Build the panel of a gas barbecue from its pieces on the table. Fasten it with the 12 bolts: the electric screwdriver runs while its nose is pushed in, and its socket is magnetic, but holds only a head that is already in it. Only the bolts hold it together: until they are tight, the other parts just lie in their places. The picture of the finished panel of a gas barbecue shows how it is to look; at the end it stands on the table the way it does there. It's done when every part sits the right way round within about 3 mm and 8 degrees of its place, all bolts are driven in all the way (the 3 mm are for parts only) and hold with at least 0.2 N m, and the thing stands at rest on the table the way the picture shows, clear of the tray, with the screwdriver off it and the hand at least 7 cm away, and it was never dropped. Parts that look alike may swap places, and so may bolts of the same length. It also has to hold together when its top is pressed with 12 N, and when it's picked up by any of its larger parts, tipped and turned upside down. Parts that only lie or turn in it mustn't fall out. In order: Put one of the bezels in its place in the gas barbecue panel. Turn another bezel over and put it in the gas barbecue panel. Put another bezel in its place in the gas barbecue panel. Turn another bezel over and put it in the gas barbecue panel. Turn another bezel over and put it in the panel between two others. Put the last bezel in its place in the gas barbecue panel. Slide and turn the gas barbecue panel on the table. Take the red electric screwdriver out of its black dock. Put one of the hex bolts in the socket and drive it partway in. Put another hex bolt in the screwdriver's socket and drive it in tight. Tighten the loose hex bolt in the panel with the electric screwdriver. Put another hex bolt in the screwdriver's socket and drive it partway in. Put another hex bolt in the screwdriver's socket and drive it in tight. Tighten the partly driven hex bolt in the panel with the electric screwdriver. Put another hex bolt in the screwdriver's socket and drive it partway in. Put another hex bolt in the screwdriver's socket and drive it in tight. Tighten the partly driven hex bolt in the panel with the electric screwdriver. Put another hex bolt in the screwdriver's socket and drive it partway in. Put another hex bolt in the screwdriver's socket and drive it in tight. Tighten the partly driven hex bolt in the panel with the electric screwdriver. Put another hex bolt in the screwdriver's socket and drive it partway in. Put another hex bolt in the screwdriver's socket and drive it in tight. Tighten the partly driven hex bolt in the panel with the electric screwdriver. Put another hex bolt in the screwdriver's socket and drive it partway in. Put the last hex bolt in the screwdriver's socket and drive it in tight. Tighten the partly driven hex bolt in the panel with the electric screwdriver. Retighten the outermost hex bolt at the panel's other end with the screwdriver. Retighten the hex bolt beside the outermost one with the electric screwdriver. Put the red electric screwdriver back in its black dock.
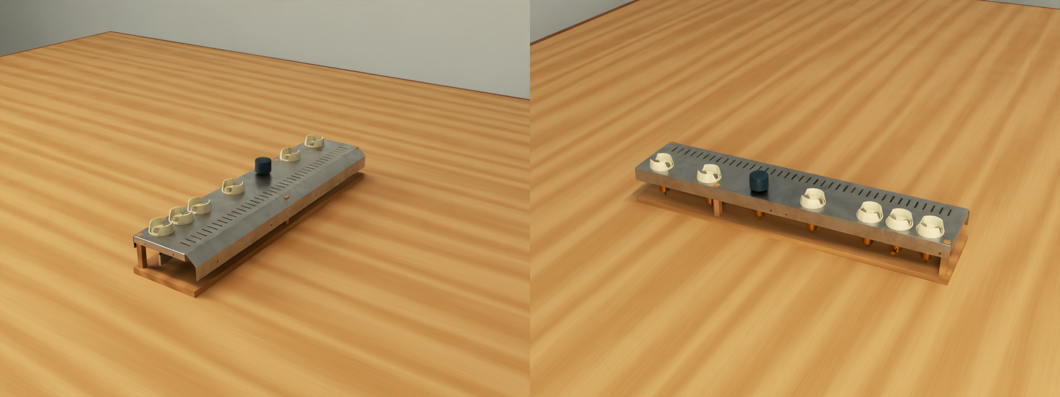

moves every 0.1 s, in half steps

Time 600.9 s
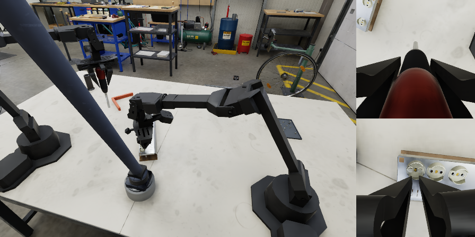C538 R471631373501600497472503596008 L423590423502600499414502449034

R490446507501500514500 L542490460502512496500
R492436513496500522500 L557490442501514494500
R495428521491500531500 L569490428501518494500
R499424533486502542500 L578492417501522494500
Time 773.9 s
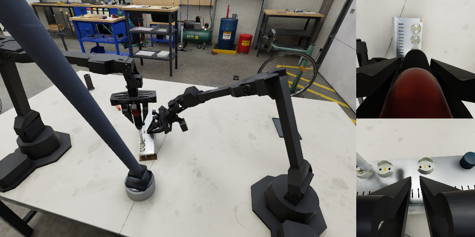C538 R470632397428569491490503599010 L466604379504600496400504493034

hold
hold
hold
hold
hold
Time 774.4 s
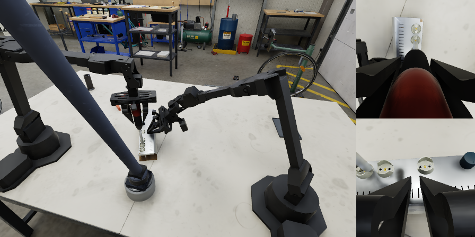C538 R470632397428569491490503599010 L466604379504600496400504493034

hold
hold
hold
hold
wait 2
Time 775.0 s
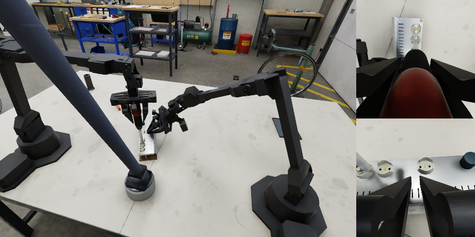C538 R470632397428569491490503599010 L466604379504600496400504493034

R502508496500498497500 L502490503
R505516494499498496500 L503496500500500497500
R509524491498498494500 L502506499500500500500
R510532490497498492500 L499514498501500504500
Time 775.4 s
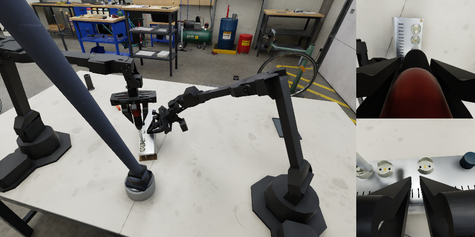C538 R470632397428569491490503599010 L466604379504600496400504493034

R512536489 L497518500
L497516500499500506500
hold
hold
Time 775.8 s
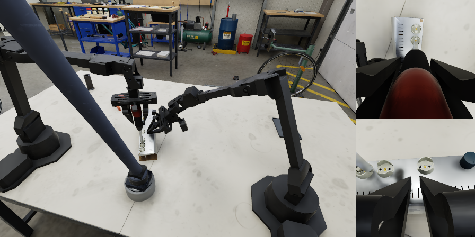C538 R470632397428569491490502599010 L466605379504600496400503493034

hold
hold
L497512500501500504500
hold
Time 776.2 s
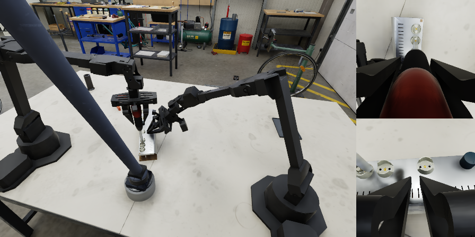C538 R470632397428569491490502599010 L466605379503600496400503493034

L498512501
hold
hold
L498506501501500502500
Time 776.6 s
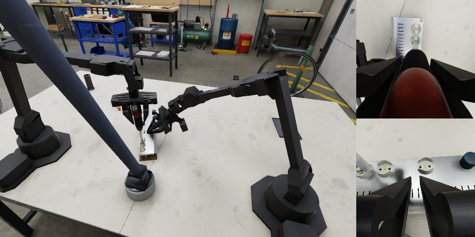C538 R470632397428569491490502599010 L466605379503600496400503493034

L503484500499500496500
L504464499500500490500
L504460499
hold
